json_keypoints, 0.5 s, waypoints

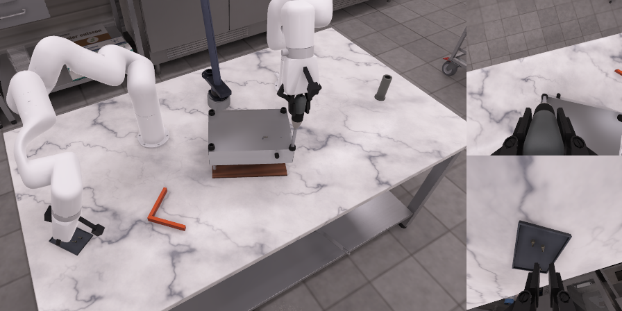R 374 -726 59, -20 -28 -94, 81 -59 1, 13. L 486 26 338, 33 -9 -94, -25 -97 1, 36. Camera 1110 -552 1049, -58 33 -75, 49 87 0
{"right": {"points": [398.0, -692.3, 171.1, 360.8, -716.5, 58.4, 387.3, -736.0, 58.7]}, "left": {"points": [446.7, 36.7, 450.6, 478.7, -1.4, 337.8, 492.9, 52.9, 337.5]}}

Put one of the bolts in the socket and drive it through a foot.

{"right": {"points": [398.0, -692.3, 171.1, 360.7, -716.5, 58.4, 387.2, -736.1, 58.6]}, "left": {"points": [450.2, 34.9, 452.5, 482.4, 3.3, 338.9, 494.0, 48.0, 339.2]}}
